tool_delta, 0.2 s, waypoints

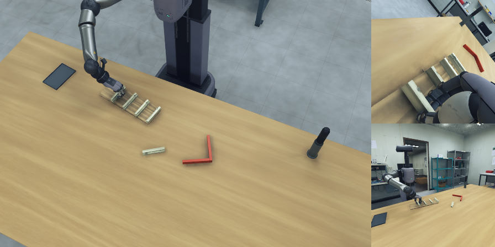R -342 1525 1135, 4 100 3, 92 -3 -40, 10, tips 13 26 105, 17 50 106, 3 48 105, -11 46 101. Base. Camera 1552, -1 85 53, 100 1 0

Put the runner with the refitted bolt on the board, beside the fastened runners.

R500500504500500500490t500513496i500492497m500497498r500498499 B500500500
